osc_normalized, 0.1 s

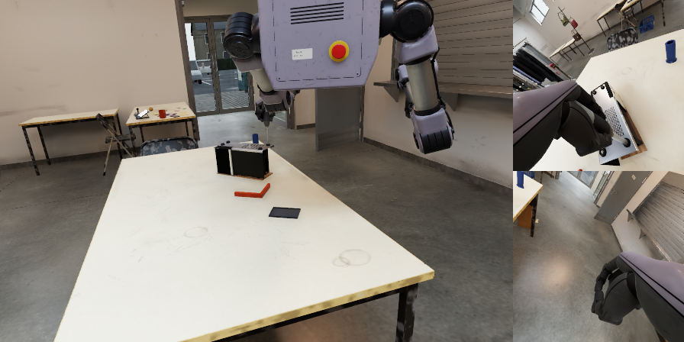R 482 -330 310, 1 0 -100, 100 0 1, 0, tips 16 41 108, 21 51 108, 5 44 69, -11 41 61, -27 38 55. L 645 311 297, -1 2 -100, -19 -98 -2, 25, tips 15 -19 124, 21 -58 125, 5 -60 126, -12 -44 59, -28 -40 51. Base. Camera -947 -61 591, 91 25 -33, 24 -97 -7

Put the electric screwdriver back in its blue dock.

[0.000, 0.000, 0.000, 0.000, 0.000, 0.000, 1.00, 0.000, 0.000, 0.000, 0.000, 0.000, 0.000, 0.000, 0.000, 0.000, 0.000, 0.000, 0.000, 0.000, 0.000, 0.000, 0.000, 0.000, 0.000, 0.000, 0.000, 0.000, 0.79, 0.000, 0.000, 0.000, 0.000, 0.000, 0.000, 0.000, 0.000, 0.000, 0.000, 0.000, 0.000, 0.000, 0.000, 0.000, 0.000, 0.000, 0.000]
